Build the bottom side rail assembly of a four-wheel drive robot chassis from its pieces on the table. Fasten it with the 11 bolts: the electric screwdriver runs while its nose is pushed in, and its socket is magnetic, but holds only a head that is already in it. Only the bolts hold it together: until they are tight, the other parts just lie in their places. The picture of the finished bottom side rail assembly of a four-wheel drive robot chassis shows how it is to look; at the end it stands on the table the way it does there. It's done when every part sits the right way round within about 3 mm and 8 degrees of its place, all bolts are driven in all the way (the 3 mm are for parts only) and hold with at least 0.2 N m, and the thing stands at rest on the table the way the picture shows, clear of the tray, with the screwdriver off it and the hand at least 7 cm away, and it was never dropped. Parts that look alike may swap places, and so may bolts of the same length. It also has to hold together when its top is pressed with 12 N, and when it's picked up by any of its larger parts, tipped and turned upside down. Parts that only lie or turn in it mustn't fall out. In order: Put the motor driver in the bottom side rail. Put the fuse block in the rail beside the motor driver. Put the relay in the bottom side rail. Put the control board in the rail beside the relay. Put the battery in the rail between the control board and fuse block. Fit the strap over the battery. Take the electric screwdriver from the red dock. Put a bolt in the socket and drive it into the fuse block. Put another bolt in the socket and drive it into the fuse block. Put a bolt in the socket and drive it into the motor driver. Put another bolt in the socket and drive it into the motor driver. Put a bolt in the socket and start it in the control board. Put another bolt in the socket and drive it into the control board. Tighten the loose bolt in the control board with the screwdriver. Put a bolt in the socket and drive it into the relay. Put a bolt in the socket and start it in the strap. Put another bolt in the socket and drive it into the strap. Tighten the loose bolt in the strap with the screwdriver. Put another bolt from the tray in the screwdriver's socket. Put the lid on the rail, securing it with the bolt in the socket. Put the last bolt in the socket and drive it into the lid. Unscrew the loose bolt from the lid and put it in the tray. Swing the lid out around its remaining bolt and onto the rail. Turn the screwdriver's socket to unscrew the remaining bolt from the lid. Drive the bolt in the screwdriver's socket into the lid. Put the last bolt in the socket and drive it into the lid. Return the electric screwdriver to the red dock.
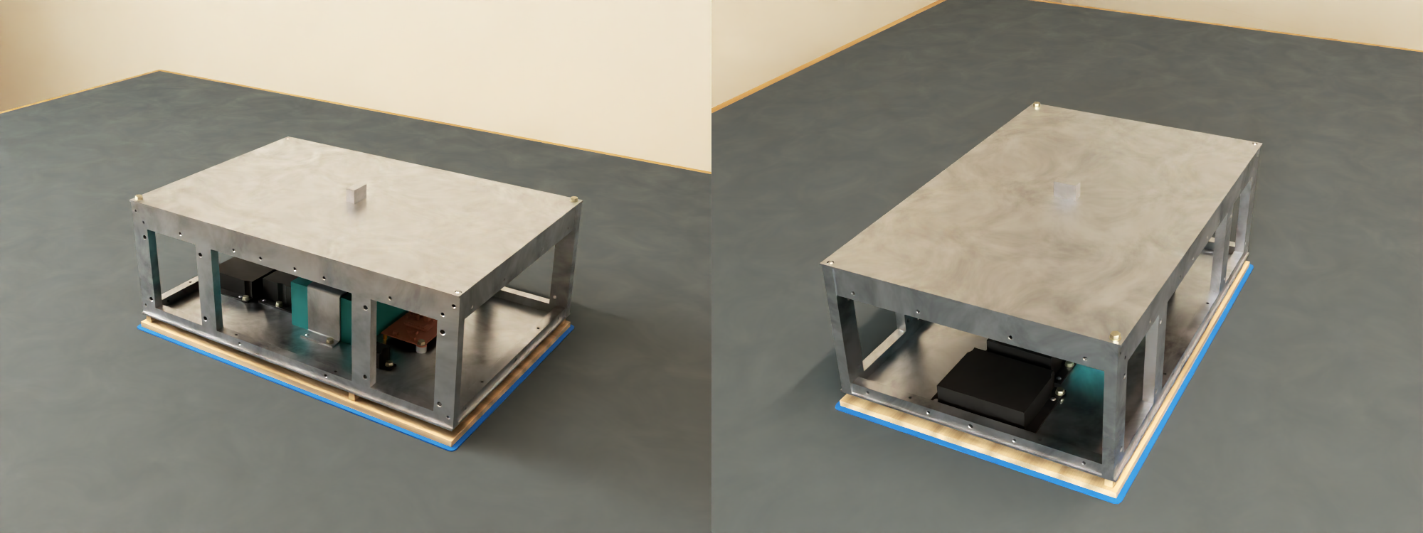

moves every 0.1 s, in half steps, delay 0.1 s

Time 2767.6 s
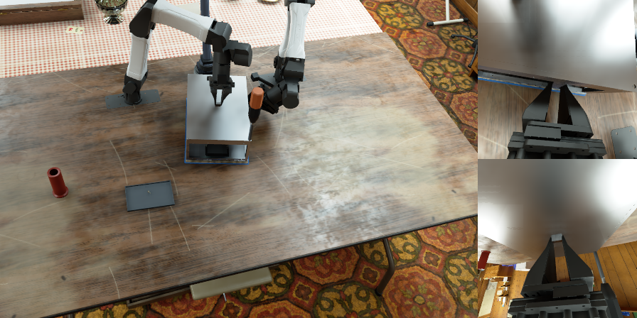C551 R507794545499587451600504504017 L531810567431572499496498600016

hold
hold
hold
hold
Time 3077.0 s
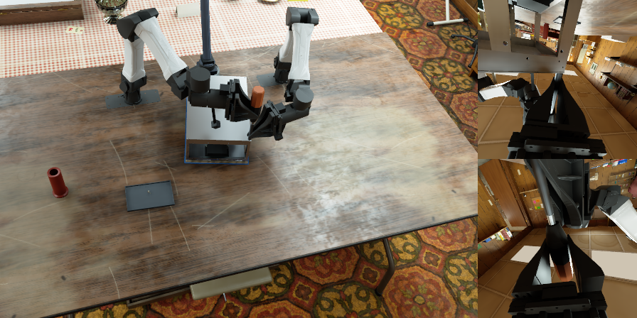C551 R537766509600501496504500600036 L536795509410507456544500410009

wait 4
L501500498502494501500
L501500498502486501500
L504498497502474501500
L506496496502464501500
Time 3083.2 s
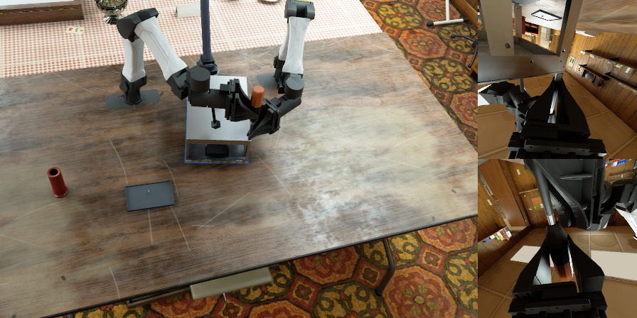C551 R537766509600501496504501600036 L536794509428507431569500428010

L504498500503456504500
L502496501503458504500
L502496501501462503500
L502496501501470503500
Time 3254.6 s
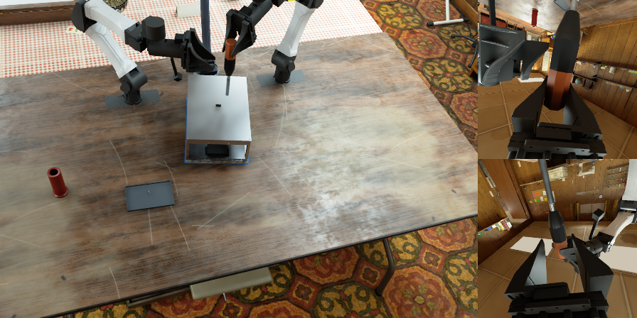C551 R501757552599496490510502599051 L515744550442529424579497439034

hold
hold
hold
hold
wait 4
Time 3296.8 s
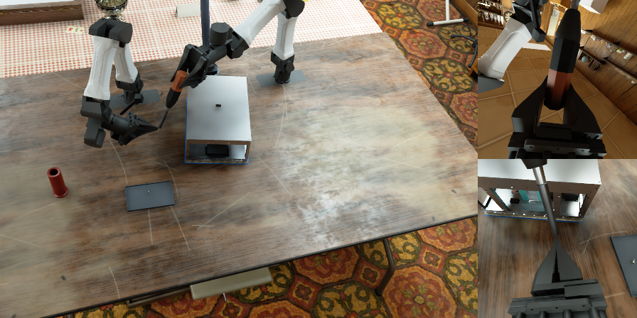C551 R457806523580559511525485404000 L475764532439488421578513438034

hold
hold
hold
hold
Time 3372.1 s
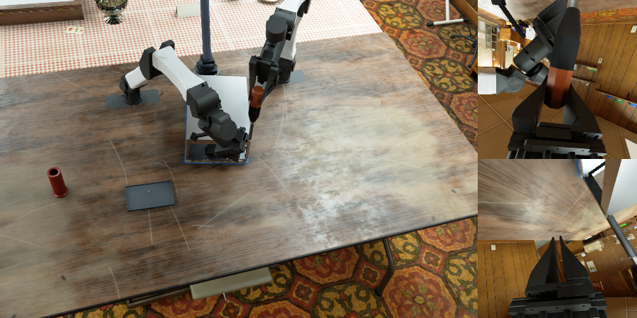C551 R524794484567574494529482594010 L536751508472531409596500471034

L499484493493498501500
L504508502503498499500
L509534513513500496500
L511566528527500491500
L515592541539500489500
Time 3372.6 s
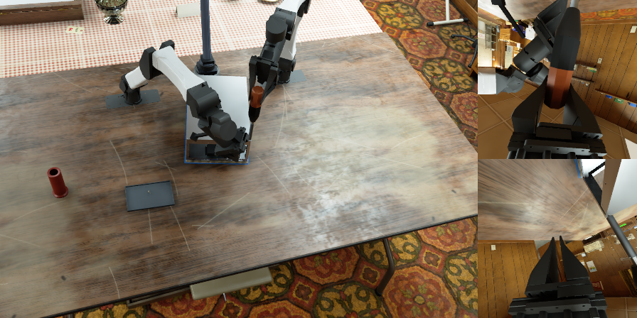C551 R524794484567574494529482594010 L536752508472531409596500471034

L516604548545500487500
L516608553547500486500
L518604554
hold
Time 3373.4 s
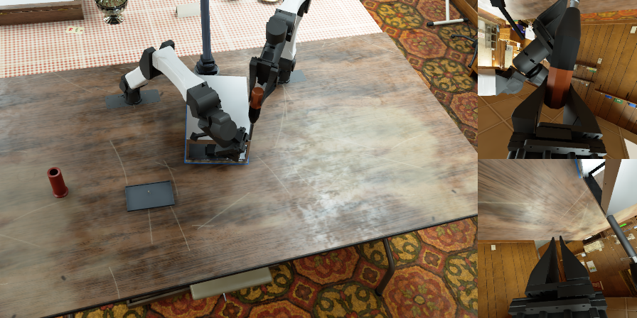C551 R524794484567574494529482594010 L536753508472531409596501471034

L518600554
hold
hold
hold
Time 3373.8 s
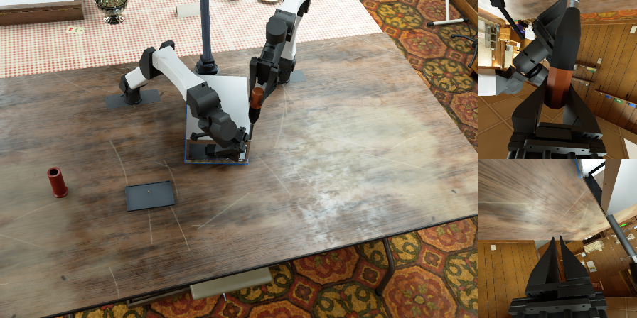C551 R524794484567574494529482594010 L536753508472531409596501471034

hold
L516602553
hold
hold
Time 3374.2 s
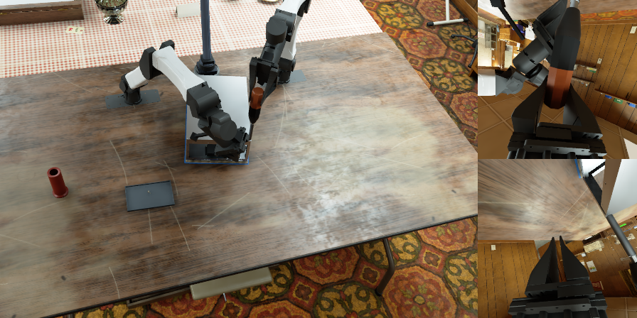C551 R524794484567574494529482594010 L536753508472531409596501471034

hold
hold
hold
hold
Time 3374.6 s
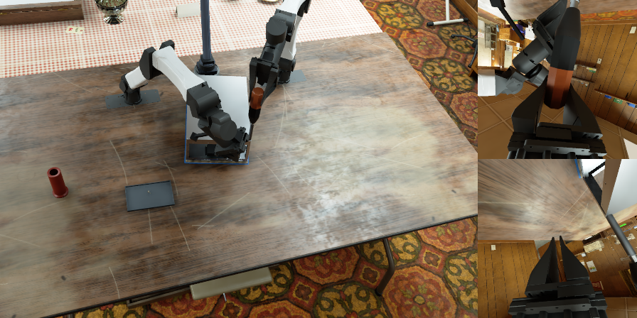C551 R524794484567574494529482594010 L536753508472531409596501471034

hold
hold
L517602551
hold
L516600553
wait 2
L515602555
hold
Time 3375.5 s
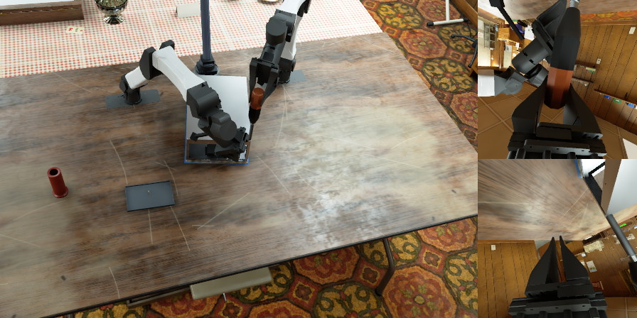C551 R524794484567574494528482594010 L536753508473531409596501472034

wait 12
R500502500
hold
hold
hold
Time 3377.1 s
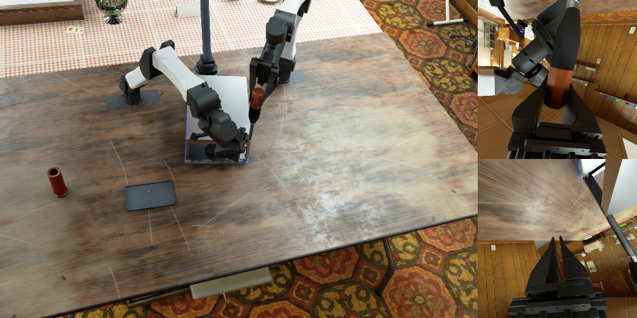C551 R524794484567574494529482594010 L536753508473531409596501472034

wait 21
L515598550546502485500
L509574536535502488500
L503546521521502493500
L502520510511502496500
L499500502501502498500
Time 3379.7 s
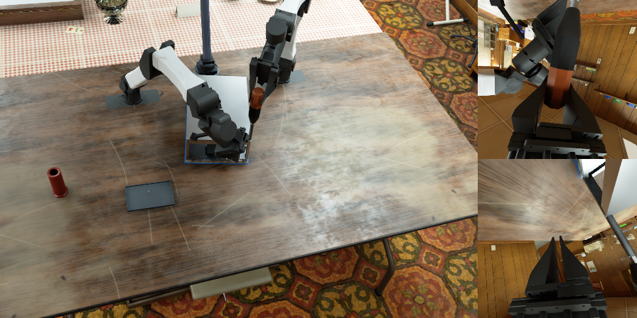C551 R524794484567574494529482594010 L536753508473531409596501472034

L496482494493502501500
L497470487487502503500
L496468487
L496474489
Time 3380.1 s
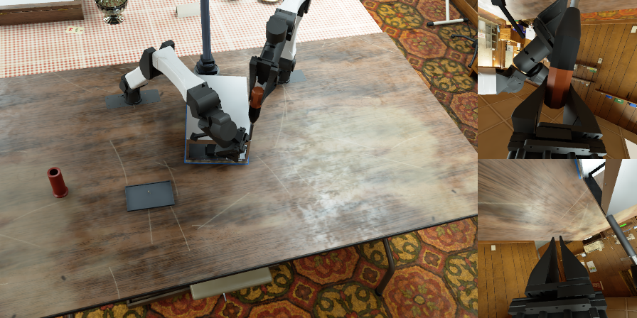C551 R524794484567574494529482594010 L536752508472531409596501471034

L499500497499500502500
L501528507510500498500
L504556520522500496500
L507582535533502492500
L511602548544500489500
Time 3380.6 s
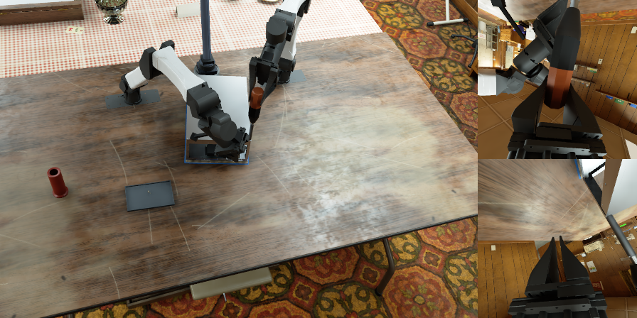C551 R524794484567574494529482594010 L536753507472531409596501470034

L512616560552502486500
L515614559552500486500
L515614559
hold
hold
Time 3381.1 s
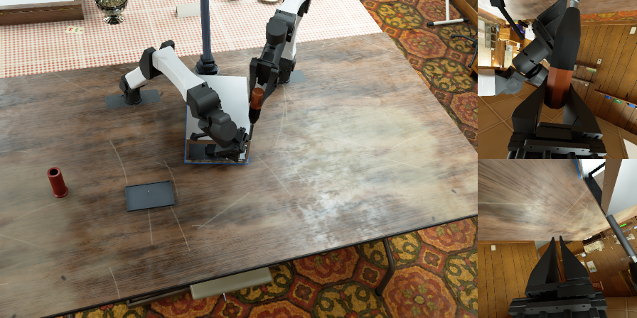C551 R524794484567574494529482594010 L536753508472531409596501471034

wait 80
L516612557
L512590547542502488500
L509558531527502491500
L504530518516500495500
L501506507506500496500
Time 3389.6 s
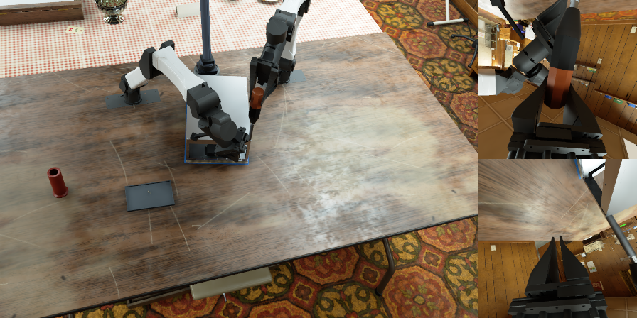C551 R524794484567574494528482594010 L536753508472531409596501471034

L499488497498500499500
L498472490490502502500
L498466490487500503500
L494464490
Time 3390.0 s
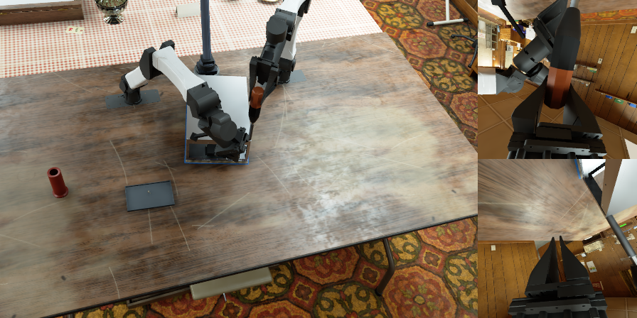C551 R524794484567574494528482594010 L536752508472531409596501471034

L496460489487500503500
L497452492
L498444495
L499442493
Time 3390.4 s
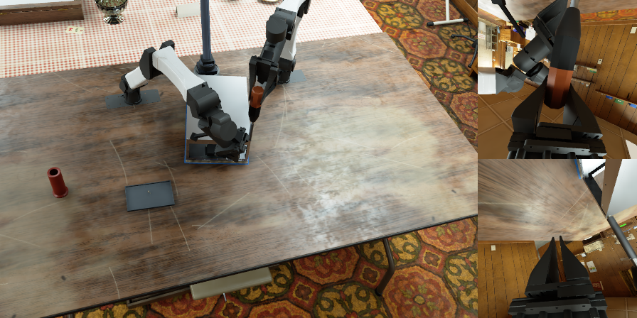C551 R524794484567574494528482594010 L536751507472532409596500471034

L498448490485500504500
L496456489
L496462489
hold
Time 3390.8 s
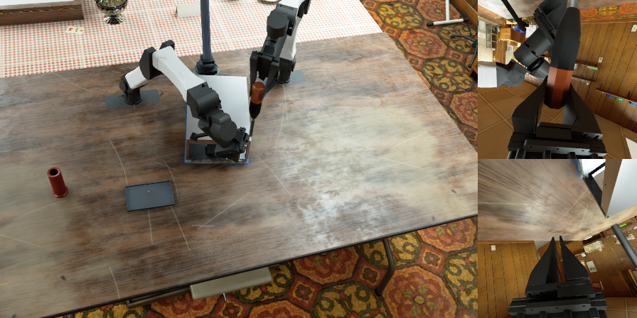C551 R524794484567574494528482594010 L536747508472531409596500471034

hold
L496466489
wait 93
R496504496
R484508492500504504500
R470516485500506509500
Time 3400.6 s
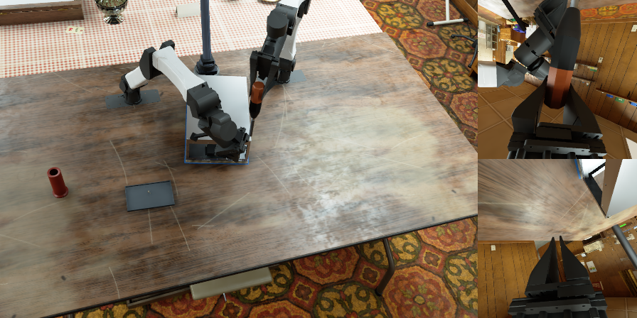C551 R524794484567574494528482594010 L536747508472531409596500471034

R453524474500510513500
R433532468501514521500
R414542466503516526500
R401546470503516530500
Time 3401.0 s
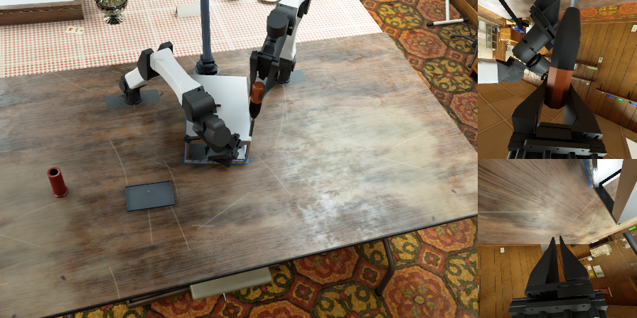C551 R518797481562578491534484593010 L536747508472531409596500471034

R395548476503516530500
R394548480504514531500
R393544482505512534506
R393538482507512535500
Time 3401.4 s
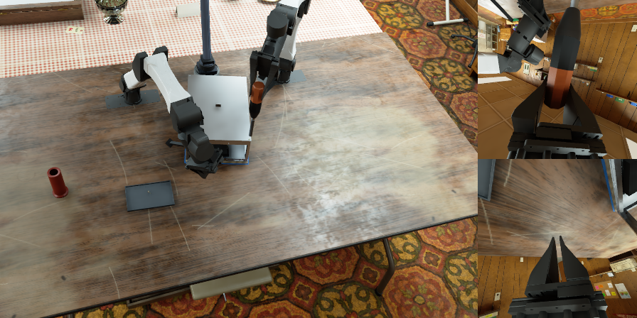C551 R497807475542589486548491587010 L536747508472531409596500471034

R392538484511510537497
R394536484512508538500
R395534485512508538500
R403530489512506535500
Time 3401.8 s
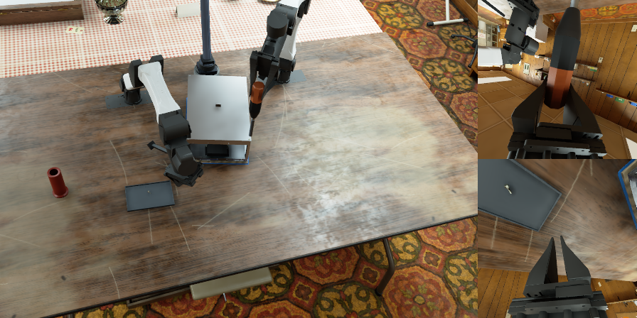C551 R480813472523597489555497584013 L536747508472531409596500471034

R411526493512504530500
R428520495511504523500
R450514497508502515500
R470508498504500509500
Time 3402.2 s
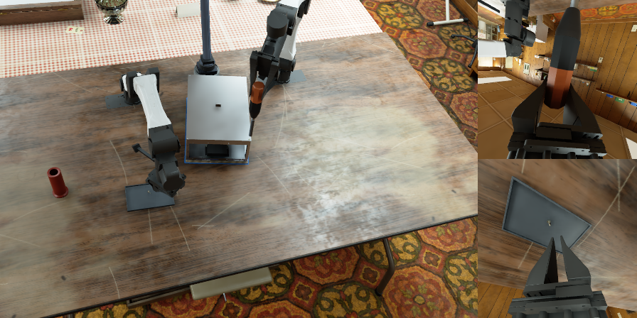C551 R463819470501600496558503581013 L536747508472531409596500471034

hold
R495502497501500503500
hold
hold
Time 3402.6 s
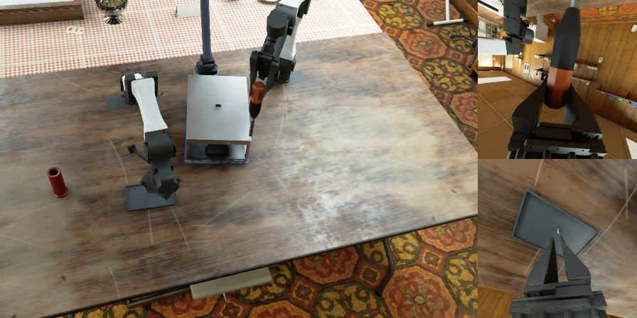C551 R458820469496600499559504581013 L536747508472531409596500471034

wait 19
R499500502
hold
hold
hold
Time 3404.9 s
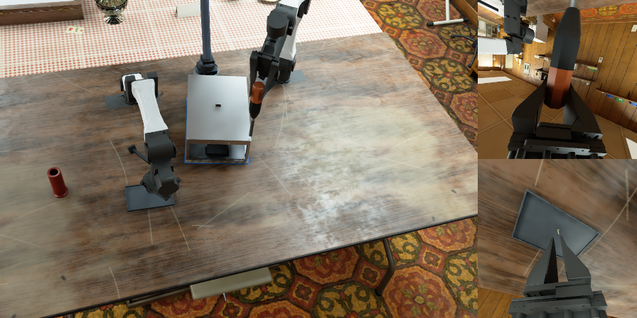C551 R458821469496600499559503581013 L536747508472531409596500471034

hold
R498500499500502500500
R501508503500510500500
R502516505498516499500
R500520504498514499500
R499518502
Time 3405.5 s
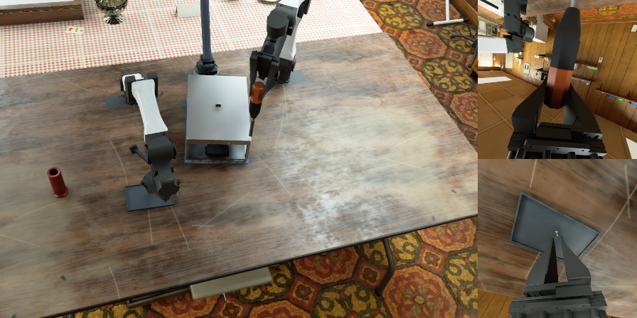C551 R458823470496600499564503577013 L536747508472531409596500471034

hold
R500504500501502498500
hold
hold
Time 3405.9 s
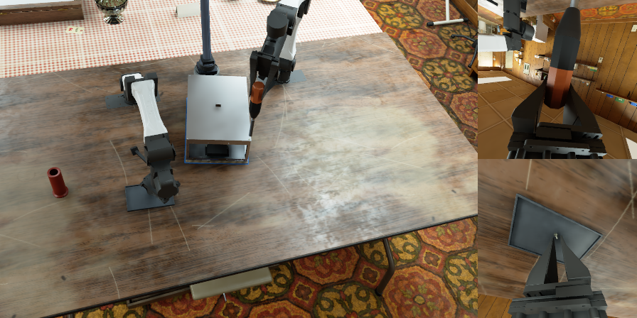C551 R458824470496600499565503576013 L536747508472531409596500471034

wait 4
R500502500502500501497
R500502500502500501508
R497502501500502500497
hold
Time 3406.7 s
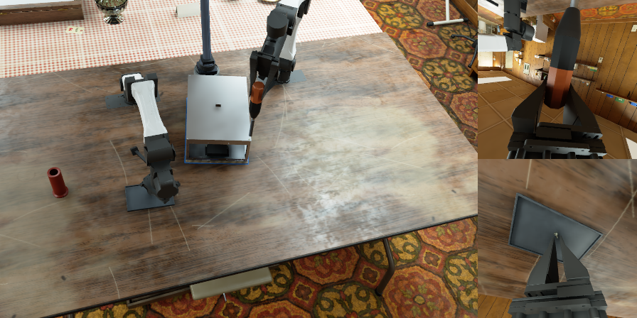C551 R458824470496600499565503576011 L536747508472531409596500471034

R500500500500500500497
hold
hold
hold
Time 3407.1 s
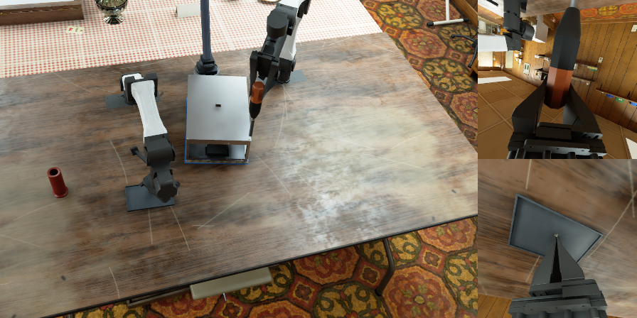C551 R458824470496600499565503576001 L536747508472531409596500471034

hold
R500500500500500500508
hold
hold
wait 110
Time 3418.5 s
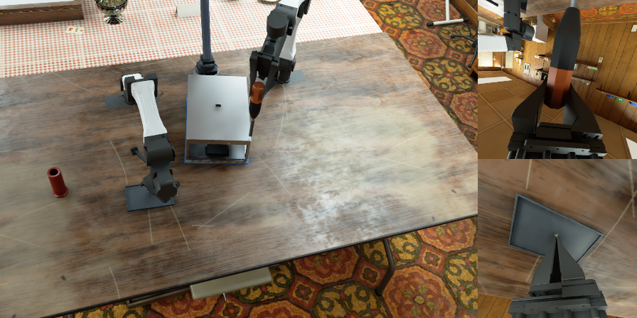C551 R458824470496600499565503576002 L536747508472531409596500471034

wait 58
R499500502500500500514
R499500502500500500511
hold
hold
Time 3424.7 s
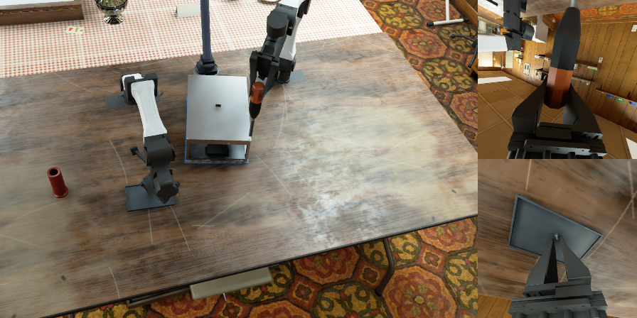C551 R458824470496600499565503576013 L536747508472531409596500471034

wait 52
R501502498
R504504497
R505504498
R505504498
R505504498
hold
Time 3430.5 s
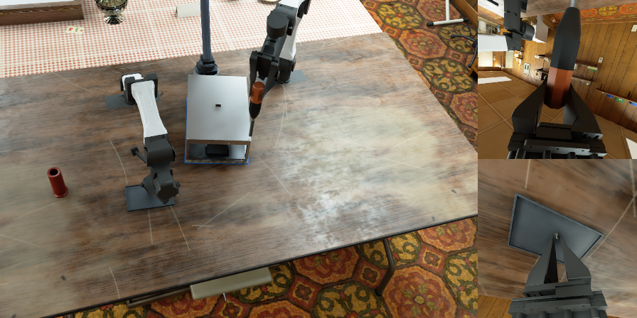C551 R458825470496600499565503576013 L536747508472531409596500470034

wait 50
R500500500
hold
R499500502
hold
hold
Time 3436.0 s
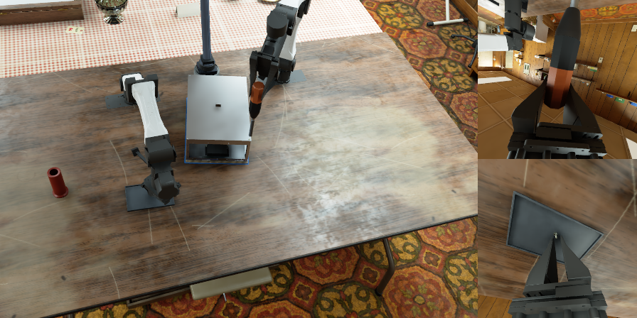C551 R458825470497600499565503576013 L536747508472531409596500470034

R500500500
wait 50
R499498497
R499496497
R501498498
R501502498500500500497
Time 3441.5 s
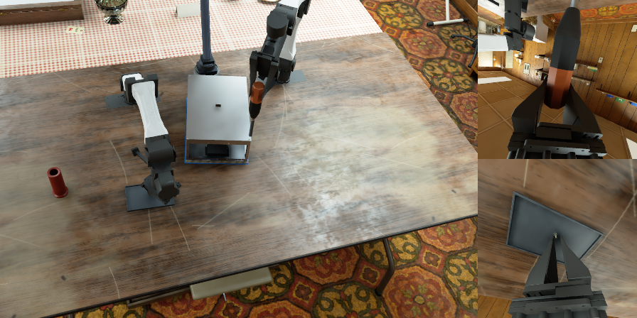C551 R458825470496600499565503576013 L536747508472531409596500470034

R500502500500500500496
R500502500
R500502500500500500497
hold
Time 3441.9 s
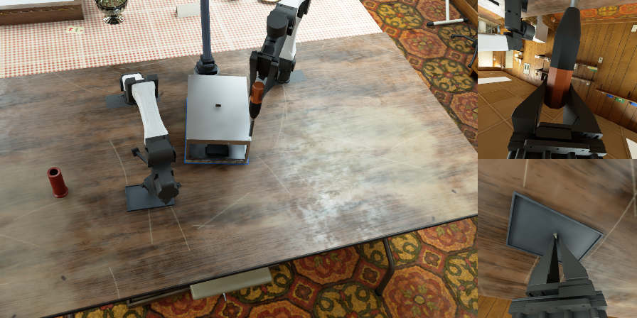C551 R458825470496600499565503576008 L536747508472531409596500470034

hold
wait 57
R500496500
R500490500500502500500
R497480501502504496500
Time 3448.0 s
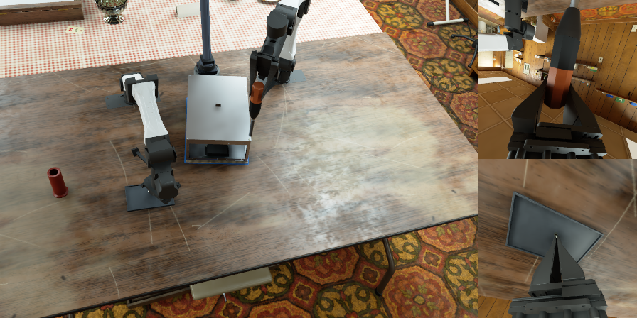C551 R458825470496600499565503576002 L536747508472531409596500470034

R493468505502508492500
R487460513504516488500
R480452517504524484500
R478452522505528482500
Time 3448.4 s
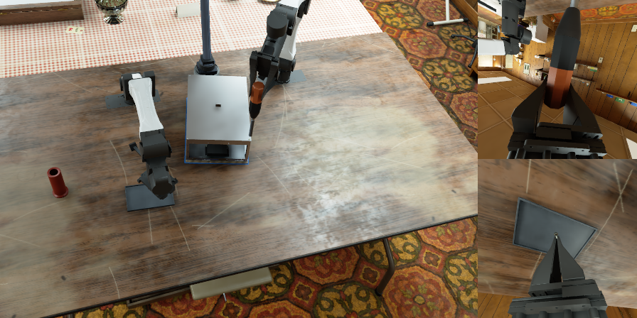C551 R457819471502600501570498571002 L536747508472531409596500470034

R475454528506532479500
R478460531508534479500
R482464531510534480500
R484468532510536480500
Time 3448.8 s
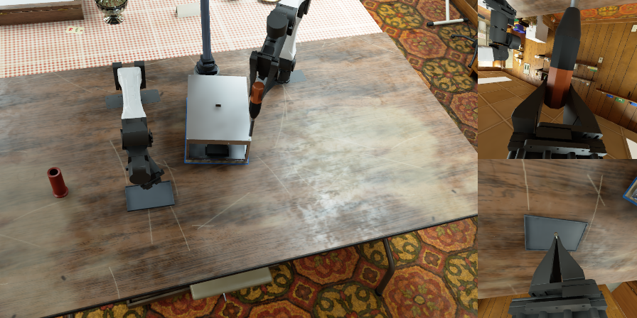C551 R452811476516599503582485555002 L536747508472531409596500470034

R487470534510536480500
R491472536512536481500
R494472535512536481500
R497474532513536482500
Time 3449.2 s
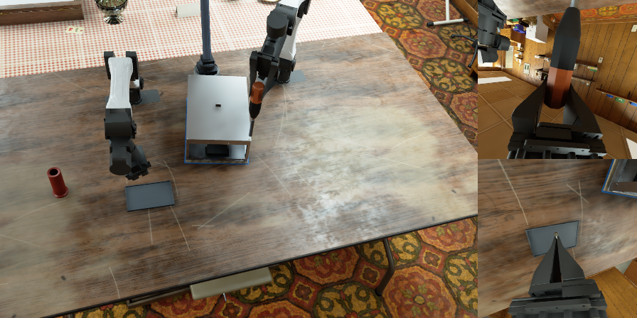C551 R449805482529596505590471533002 L536747508472531409596500470034

R500478531513536482500
R501482530515536483500
R503484530515536483500
R505486530515534483500 L496464491
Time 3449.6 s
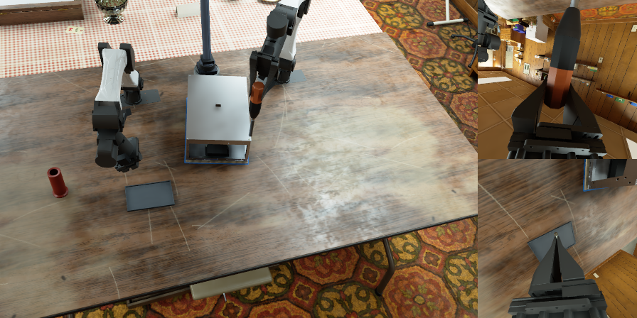C551 R449802488541591505591459509002 L536747508472531409596500470034

R505488530516534486500 L494460495
R505488530519534485500 L486456506484500505500
R508488529521534486500 L476450521483500507500
R508492529521534486500 L461446538481504511500
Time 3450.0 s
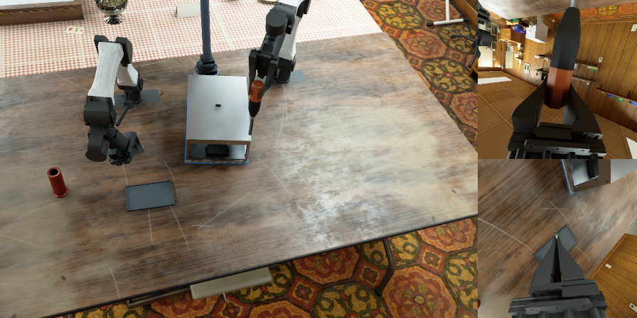C551 R449800493550586505586451487002 L535747509472531409596500471034

R510494530520534488500 L448442550478508516500
R510496530522534488500 L436444555478514522500
R511498528524532488500 L428448553476518526500
R512500526524532488500 L418458546472522529500
